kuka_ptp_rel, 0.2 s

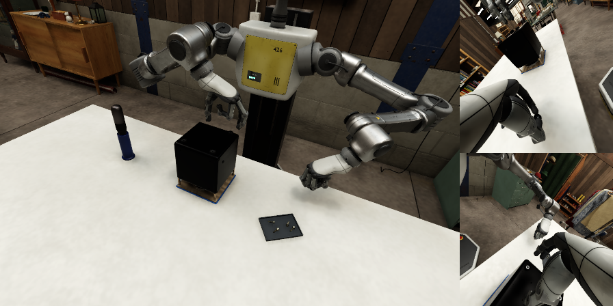R joints 70 35 -37 109 98 -87 -14, 551 15 238, -3 -2 -100, -16 99 -1, 80, tips 11 4 134, 26 99 136, 7 101 135, -11 43 71. L joints 14 78 -21 129 88 -56 -18, 492 331 48, 0 0 -100, -48 88 0, 3, tips 17 -37 123, 19 -64 123, 7 -48 70, -11 -45 61. Torso joints 612. Base. Camera 1117 276 599, -73 -30 -62, -43 90 7

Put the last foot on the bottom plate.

R: PTP_REL {A1 -0.93, A2 4.56, A3 1.09, A4 1.66, A5 -0.81, A6 -0.28, A7 6.92}
R: GRIP(70.4)
R: SET_thumb({thumb_x 0.1, thumb_y 0.8, thumb_z -0.1})
R: SET_index({index_x 0.0, index_y -0.2, index_z -0.1})
R: SET_middle({middle_x 0.0, middle_y -1.1, middle_z 0.0})
L: PTP_REL {A1 5.51, A2 -0.17, A3 0.15, A4 0.94, A5 3.76, A6 -3.92, A7 0.44}
L: GRIP(0.5)
